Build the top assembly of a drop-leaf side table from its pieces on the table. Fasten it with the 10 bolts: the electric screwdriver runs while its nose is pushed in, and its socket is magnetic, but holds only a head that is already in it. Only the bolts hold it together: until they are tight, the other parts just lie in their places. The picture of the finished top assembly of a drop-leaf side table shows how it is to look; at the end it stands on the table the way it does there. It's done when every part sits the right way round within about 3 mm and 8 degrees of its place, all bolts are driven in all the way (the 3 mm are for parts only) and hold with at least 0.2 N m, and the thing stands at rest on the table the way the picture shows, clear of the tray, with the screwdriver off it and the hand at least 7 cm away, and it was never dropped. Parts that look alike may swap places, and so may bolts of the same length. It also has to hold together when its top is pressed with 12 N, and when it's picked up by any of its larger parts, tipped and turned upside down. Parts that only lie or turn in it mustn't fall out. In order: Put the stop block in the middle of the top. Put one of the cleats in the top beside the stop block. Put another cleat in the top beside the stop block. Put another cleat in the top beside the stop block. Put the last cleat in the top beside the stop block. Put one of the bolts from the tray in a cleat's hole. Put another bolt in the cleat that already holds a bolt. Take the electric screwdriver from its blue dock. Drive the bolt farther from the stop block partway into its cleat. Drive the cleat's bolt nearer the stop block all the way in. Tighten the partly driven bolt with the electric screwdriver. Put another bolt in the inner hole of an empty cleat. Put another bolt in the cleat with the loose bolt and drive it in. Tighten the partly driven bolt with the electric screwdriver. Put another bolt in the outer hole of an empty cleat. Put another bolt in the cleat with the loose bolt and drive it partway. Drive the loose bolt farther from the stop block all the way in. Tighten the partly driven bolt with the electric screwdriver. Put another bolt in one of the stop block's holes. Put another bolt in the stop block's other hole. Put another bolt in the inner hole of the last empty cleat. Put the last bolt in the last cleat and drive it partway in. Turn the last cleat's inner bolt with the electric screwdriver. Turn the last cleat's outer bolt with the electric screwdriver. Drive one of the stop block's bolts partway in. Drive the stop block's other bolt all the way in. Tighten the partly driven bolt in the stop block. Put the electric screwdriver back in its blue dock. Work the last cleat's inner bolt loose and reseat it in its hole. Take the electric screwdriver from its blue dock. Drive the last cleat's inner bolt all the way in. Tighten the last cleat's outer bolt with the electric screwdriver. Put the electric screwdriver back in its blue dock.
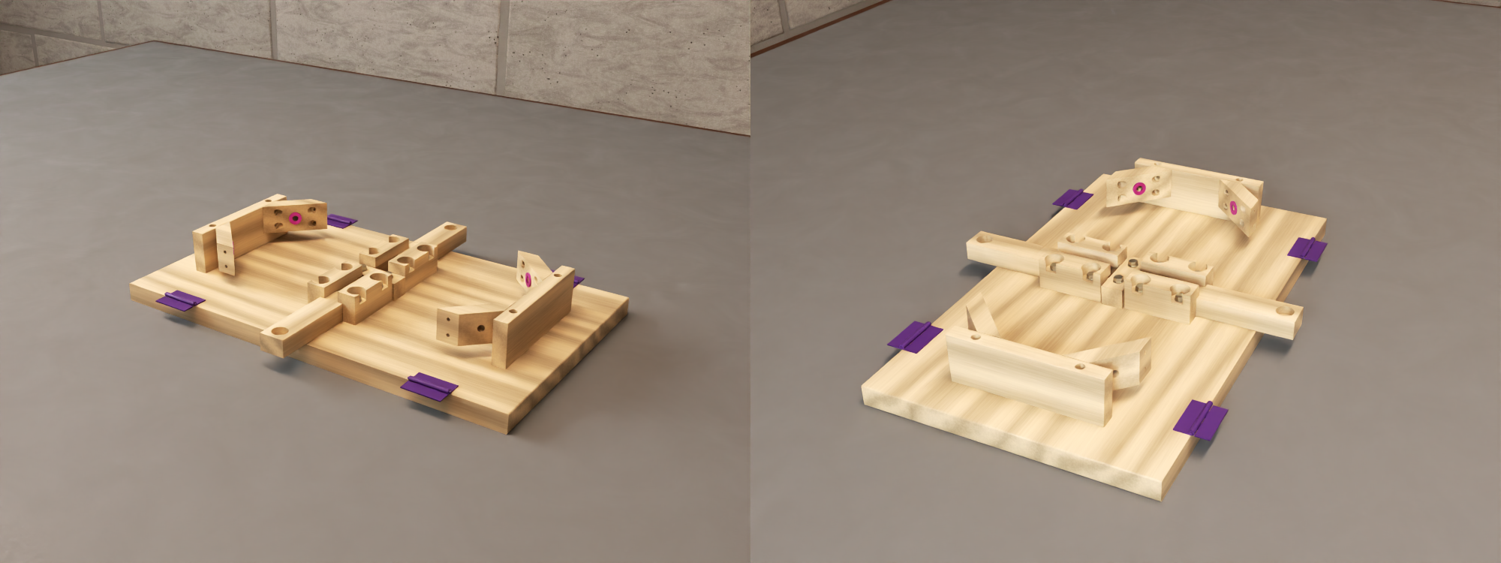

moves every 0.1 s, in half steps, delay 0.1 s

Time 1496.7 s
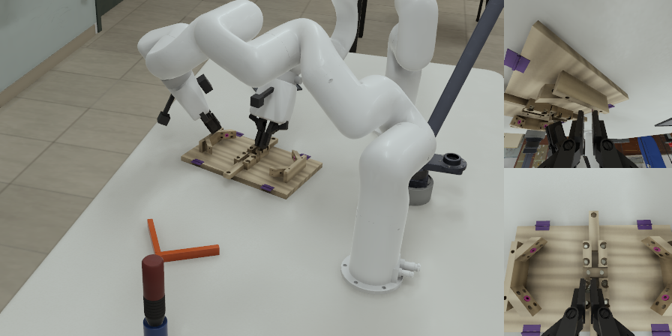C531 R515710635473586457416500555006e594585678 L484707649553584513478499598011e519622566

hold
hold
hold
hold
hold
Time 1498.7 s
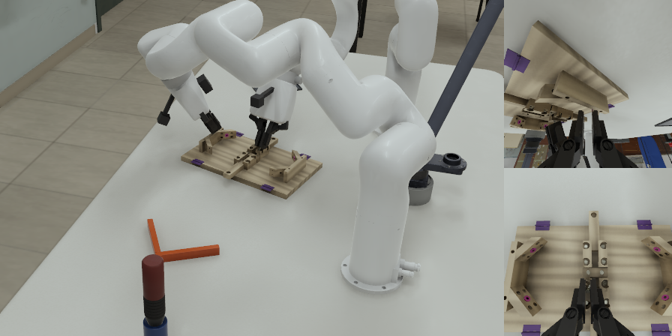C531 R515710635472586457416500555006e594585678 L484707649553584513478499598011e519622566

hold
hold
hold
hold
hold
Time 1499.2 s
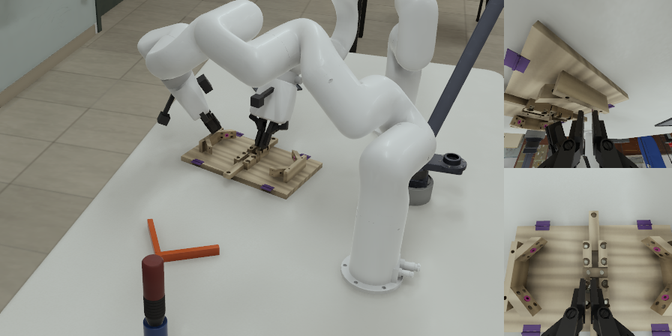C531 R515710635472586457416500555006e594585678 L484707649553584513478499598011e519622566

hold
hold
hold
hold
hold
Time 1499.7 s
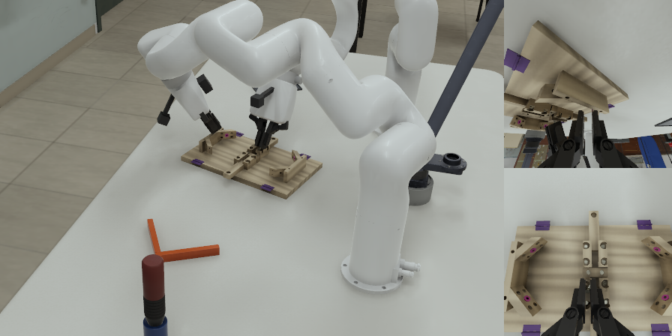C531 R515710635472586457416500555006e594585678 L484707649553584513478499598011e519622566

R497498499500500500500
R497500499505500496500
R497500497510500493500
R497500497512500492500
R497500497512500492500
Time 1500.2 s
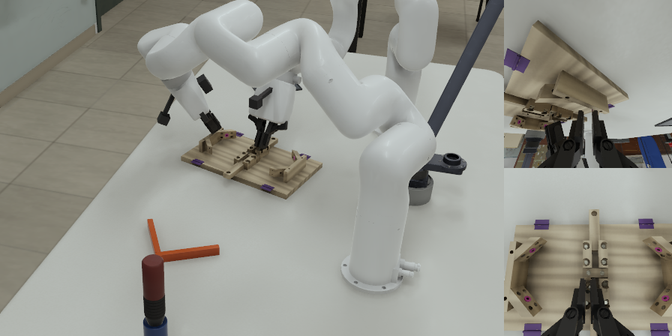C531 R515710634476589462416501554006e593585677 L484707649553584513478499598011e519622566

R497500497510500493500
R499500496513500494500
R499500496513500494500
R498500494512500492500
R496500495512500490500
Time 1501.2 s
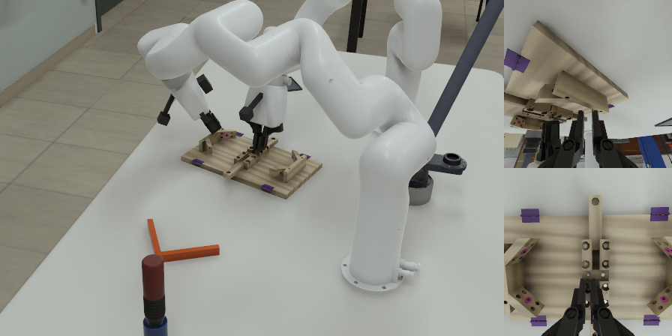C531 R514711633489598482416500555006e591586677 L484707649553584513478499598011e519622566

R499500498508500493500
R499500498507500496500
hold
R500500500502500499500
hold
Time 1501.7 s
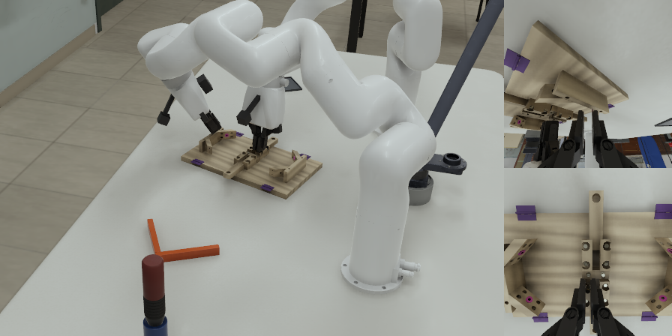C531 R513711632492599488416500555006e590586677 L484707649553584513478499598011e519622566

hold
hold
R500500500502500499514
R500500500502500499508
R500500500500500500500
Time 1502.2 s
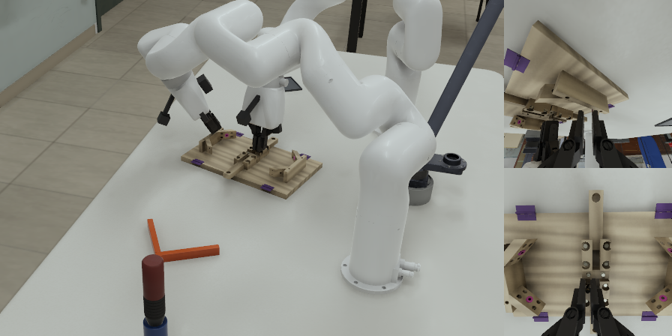C531 R513711632493599488417500555012e589586677 L484707649553584513478499598011e519622566

hold
hold
hold
hold
hold
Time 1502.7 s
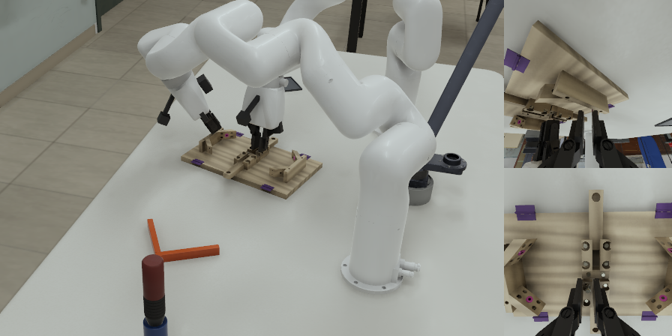C531 R513711632493599488417500555014e589586677 L484707649553584513478499598011e519622566

hold
hold
R500498500502500499500
R500496500
R500494500505500496500
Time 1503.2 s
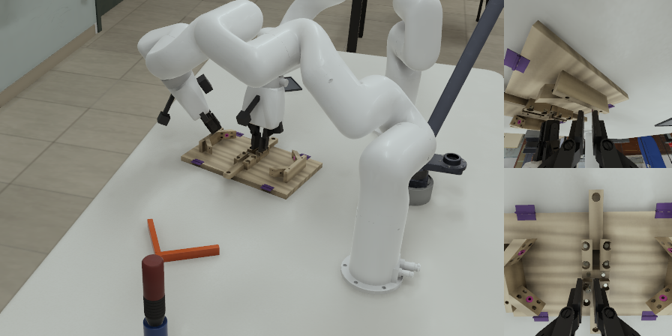C531 R513711632493599489416500555014e590586677 L484707649553584513478499598011e519622566

R503492501510500493500
R502488499512500492500
R501486502512500492500
R501488502510500493500
R500492500507500496500
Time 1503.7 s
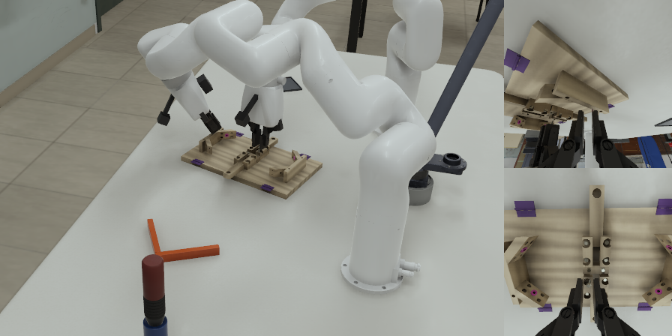C531 R514708633498600497416500555014e589586676 L484707649553584513478499598011e519622566

hold
R500500500502500499500
hold
R500500500
hold
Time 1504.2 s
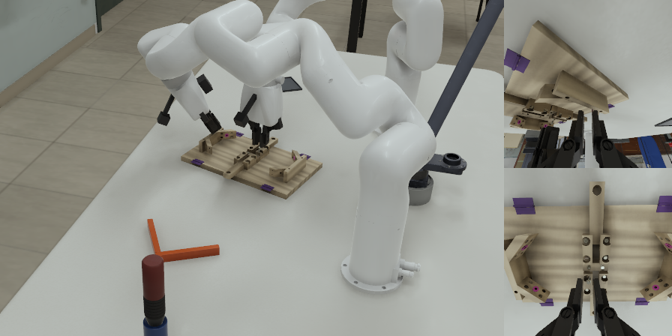C531 R514707633500600500417500555014e589586676 L484707649553584513478499598011e519622566

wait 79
R500502500
R500504500
R500508500
R499510498
R499512498
R497510499
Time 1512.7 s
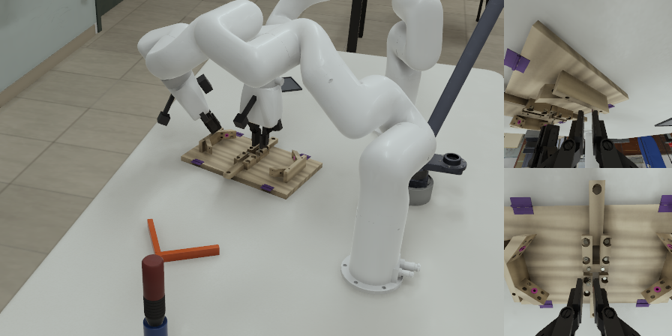C531 R514710632500600500417500555014e587587675 L484707649553584513478499598011e519622566

R498510501
R500510500
R501510502
R500508500
R500506500
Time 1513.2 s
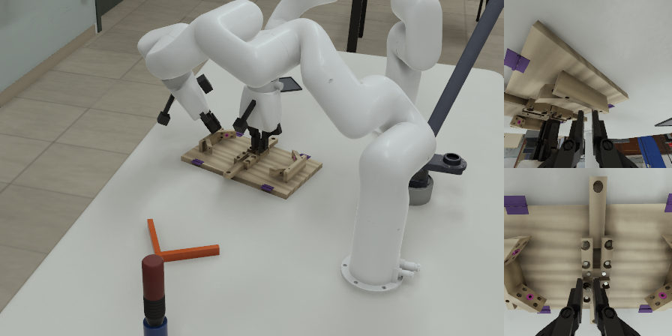C531 R513712633500600500417500555014e585588675 L484707649553584513478499598011e519622566

hold
hold
R500500500500500500486
hold
hold
hold
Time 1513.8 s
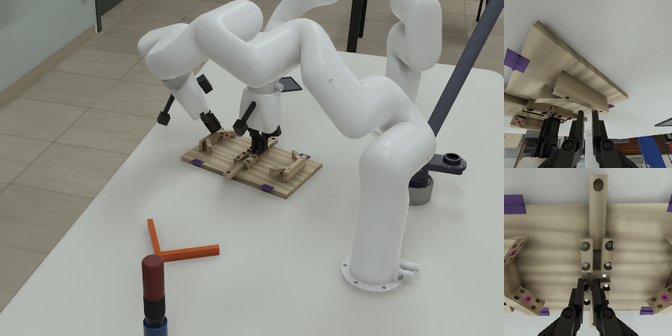C531 R513712632500600500417500555006e585588675 L484707649553584513478499598011e519622566

hold
hold
hold
hold
hold
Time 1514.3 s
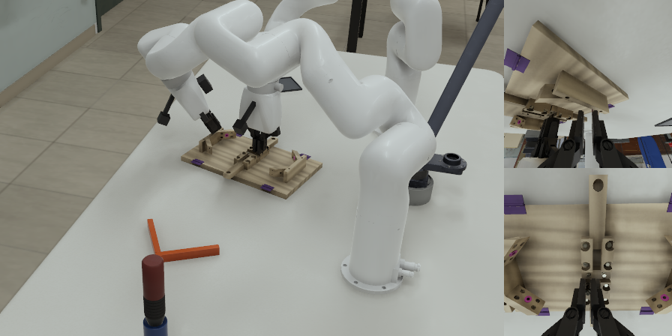C531 R513712632500600500417500555006e585588675 L484707649553584513478499598011e519622566

hold
hold
hold
hold
R501500502498500501500
R501498502494500502500
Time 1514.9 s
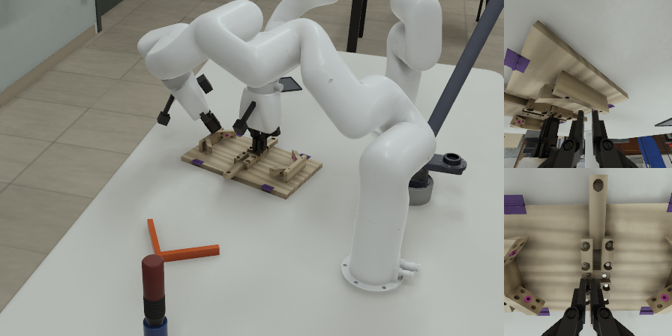C531 R513712633500600500417500555006e585588675 L484707649553584513478499598011e519622566

R501498502495500504500
R500498500495500504500
R502498499497500503500
R501498502497500503500
R503498501495500504500
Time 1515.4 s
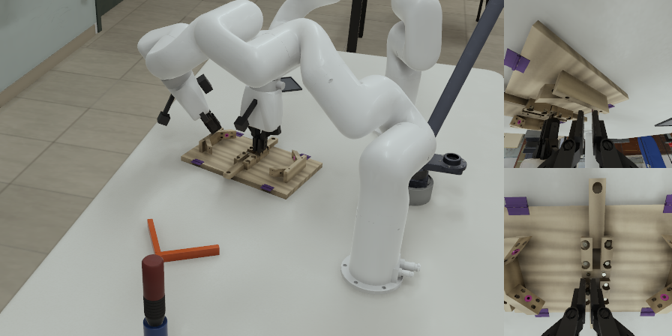C531 R514712633497600496417500555006e587587676 L484707649553584513478499598011e519622566

R501498502494500502500
R501498502496500501500
R501498502496502501500
hold
R501498502500500500500
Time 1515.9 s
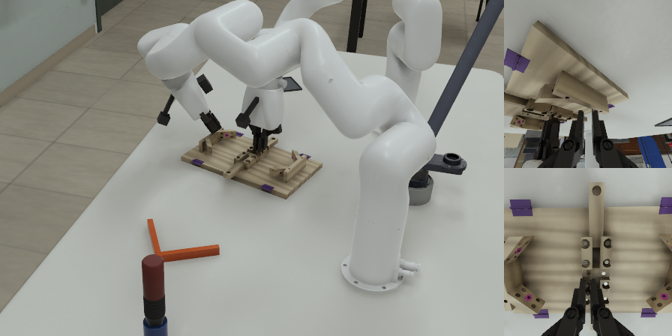C531 R514711633495599491417500556006e589586677 L484707649553584513478499598011e519622566

hold
hold
hold
hold
hold
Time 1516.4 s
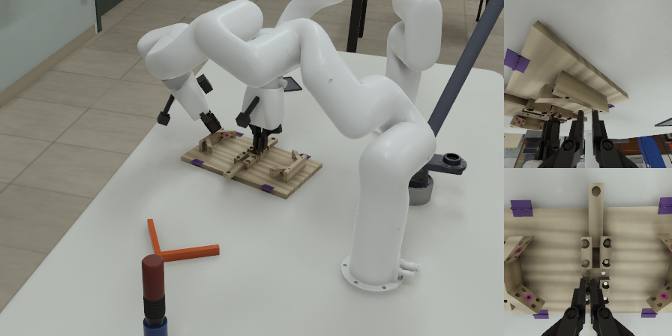C531 R514711633495599491417500555006e589586677 L484707649553584513478499598011e519622566

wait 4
R501498502498500501500
R503498501497500503500
R502498499495500504500
R502498499493500504500
R500498500493500504500
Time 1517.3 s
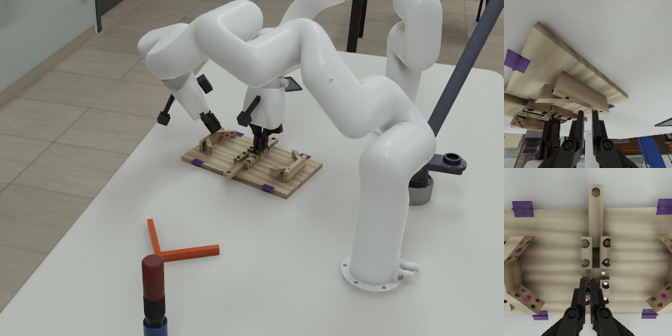C531 R514711633493599489417500555006e590586677 L484707649553584513478499598011e519622566

R500498500493500504500
R500500500495500504500
hold
hold
hold
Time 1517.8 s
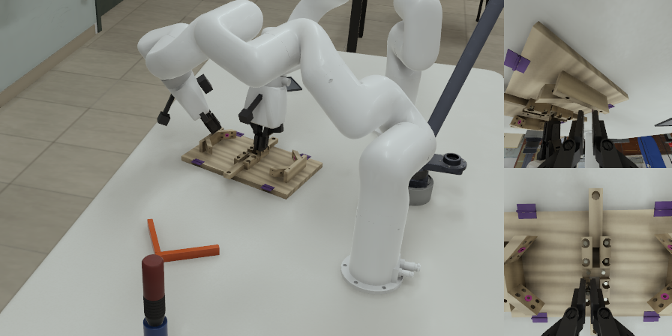C531 R514711633490598485417500555006e591586677 L484707649553584513478499598011e519622566

hold
hold
hold
hold
R499500498498500501500
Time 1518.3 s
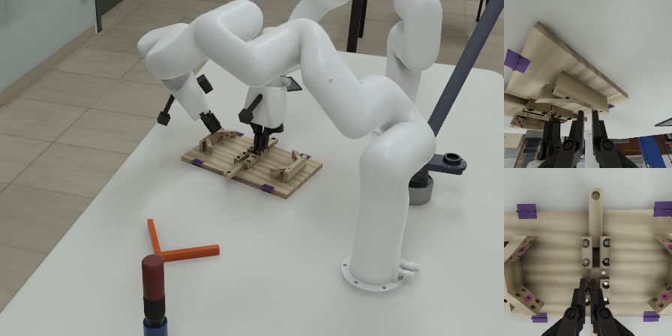C531 R514711633490598485417500555006e591586677 L484707649553584513478499598011e519622566

hold
hold
hold
hold
hold
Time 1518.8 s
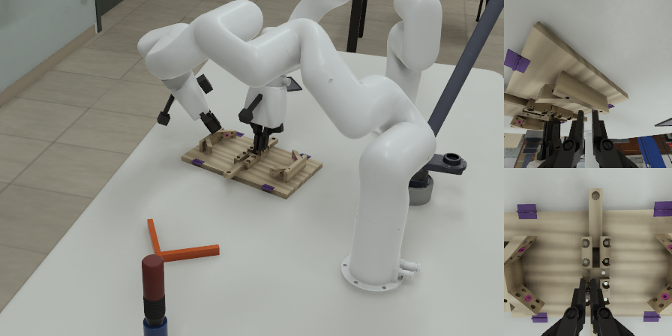C531 R514711633491598485417501555006e591586677 L484707649553584513478499598011e519622566

hold
hold
R499500498497500503500
R500500500493500504500
R500498500491500505500
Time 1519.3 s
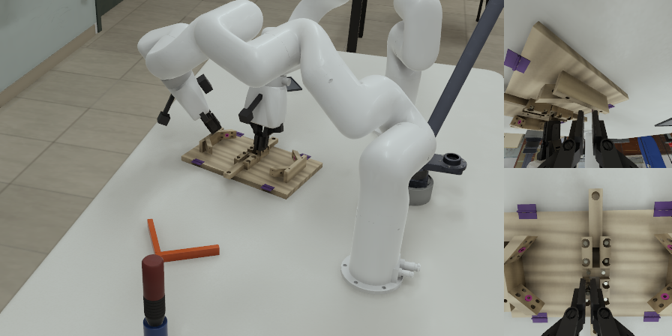C531 R514711633489598483417501555006e591586677 L484707649553584513478499598011e519622566

R500498500493500504500
R500498500494500506500
R500498500492500507500
hold
hold
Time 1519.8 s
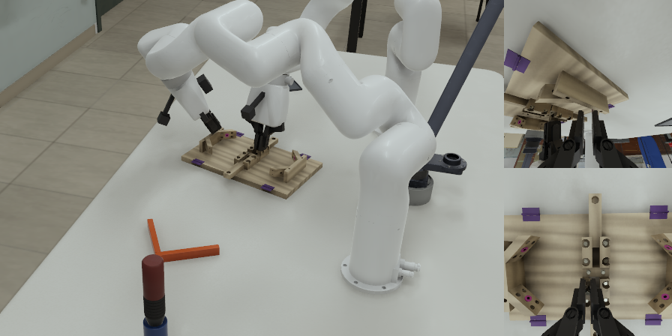C531 R514711634486596477417501555006e592585678 L484707649553584513478499598011e519622566

hold
hold
hold
hold
hold
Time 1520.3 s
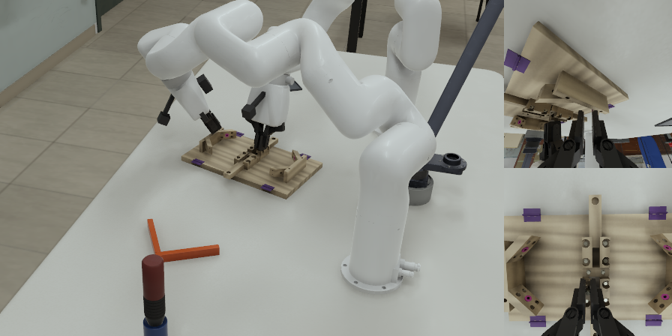C531 R514711634486596478417500555006e593585678 L484707649553584513478499598011e519622566

hold
hold
hold
hold
hold
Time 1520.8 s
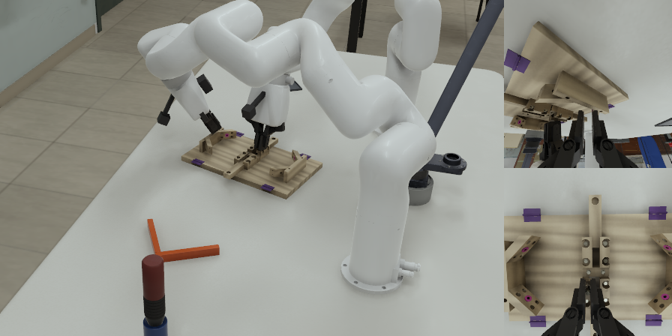C531 R514711634486596477417500555006e593585678 L484707649553584513478499598011e519622566

hold
hold
R499500498497500503500
R500500500493500504500
R500500500491500505500
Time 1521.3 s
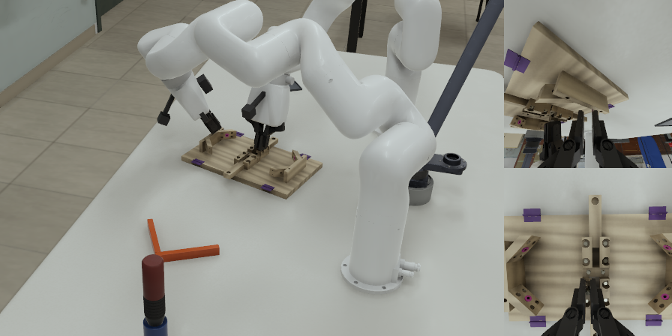C531 R514711634484596476417500555006e593585678 L484707649553584513478499598011e519622566

R500500500493500504500
R500500500494500506500
R500500500494500506500
R500500500495500504500
hold
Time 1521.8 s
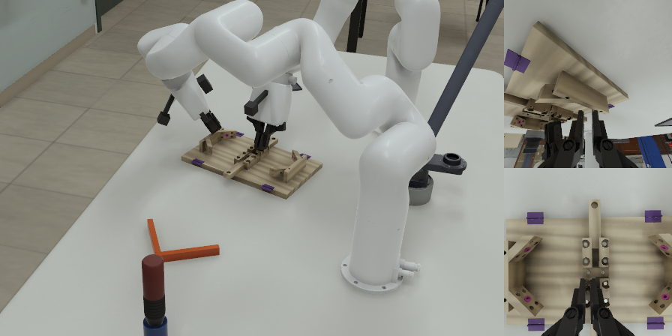C531 R515711634481594471417500555006e593585677 L484707649553584513478499598011e519622566

hold
R500500500498500501500
hold
hold
hold
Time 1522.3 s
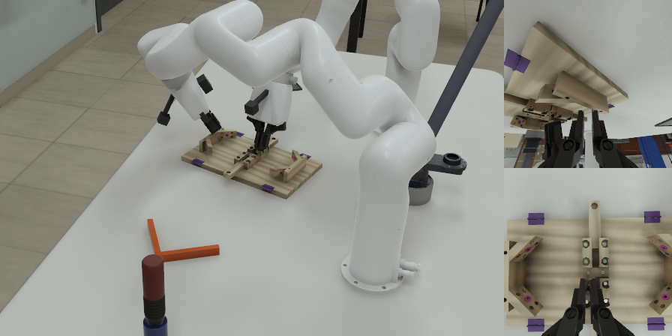C531 R515711634481594470417500555006e593585677 L484707649553584513478499598011e519622566

hold
hold
hold
hold
hold
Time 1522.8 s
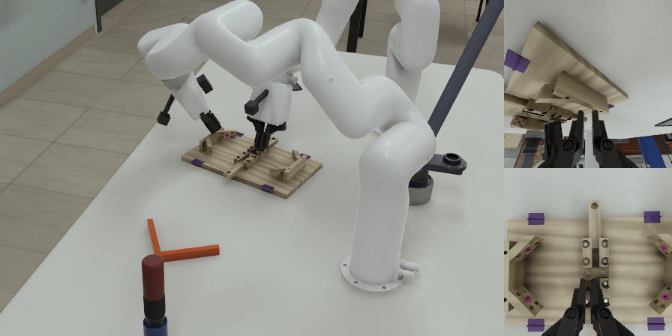C531 R515711634481594470417500555006e593585677 L484707649553584513478499598011e519622566

hold
hold
R500500500496500501500
R500500500495500504500
R502498499493500504500
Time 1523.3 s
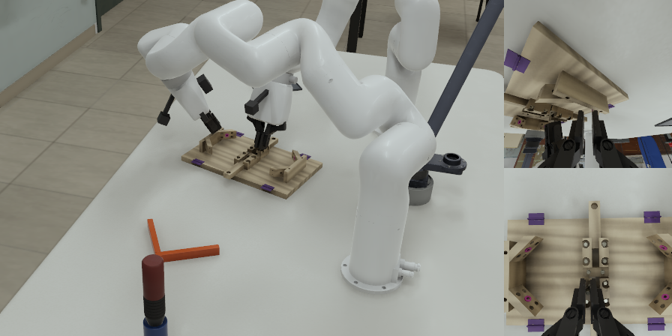C531 R515711634480593469417501555006e594585677 L484707649553584513478499598011e519622566

R502498499493500504500
R502498499493500504500
R502498499493500504500
R502498499495500504500
hold
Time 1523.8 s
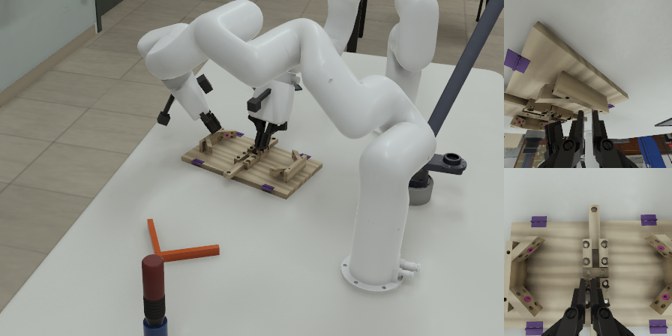C531 R515711634476590464417500555006e594585677 L484707649553584513478499598011e519622566

R500498500498500501500
hold
hold
hold
hold
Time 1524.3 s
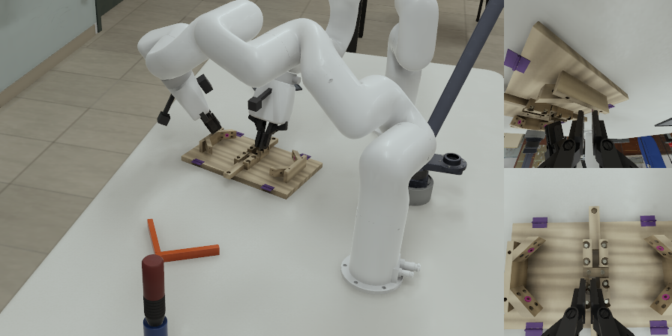C531 R515711634476590464417500555006e594585677 L484707649553584513478499598011e519622566

hold
hold
hold
hold
hold
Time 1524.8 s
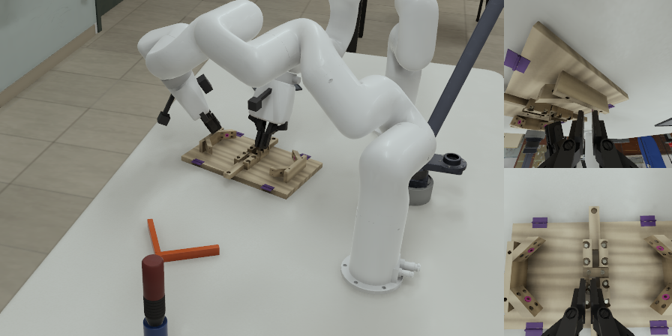C531 R515710634476590464417500555006e594585677 L484707649553584513478499598011e519622566

hold
hold
R500498500496500501500
R500500500495500504500
R500500500493500504500
